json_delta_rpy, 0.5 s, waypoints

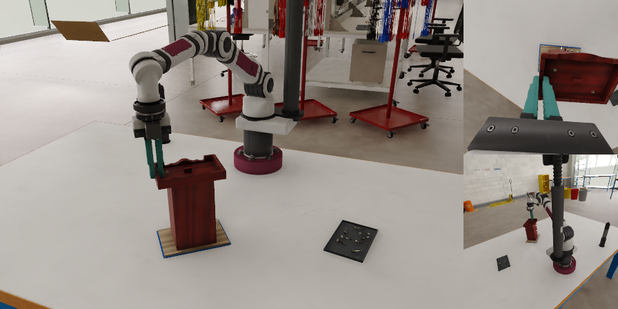R 529 -60 206, 0 0 -100, -64 77 0, 7. Camera 1274 463 649, -83 -37 -41, -40 92 -2

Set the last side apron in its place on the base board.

{"arm": {"position": {"x": 2.9, "y": 0.0, "z": 33.2}, "rotation": {"roll": 0.0, "pitch": -0.1, "yaw": -6.8}, "grip": 0.00}}
